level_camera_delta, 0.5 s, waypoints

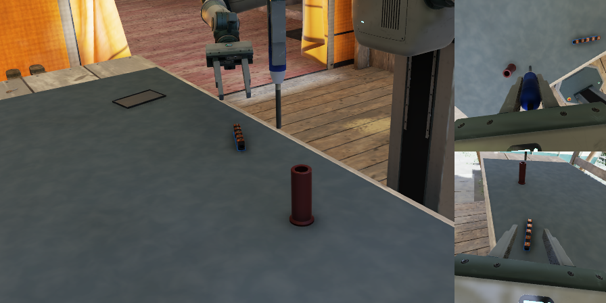R -10 464 1358, 7 53 -85, -100 -1 -8, 60. L 77 272 1001, 0 100 0, -7 0 100, 33. Base. Camera 573, -3 42 91, 100 6 0

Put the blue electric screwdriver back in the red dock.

R496470533501499499500 L533507397500474500490 B500500500
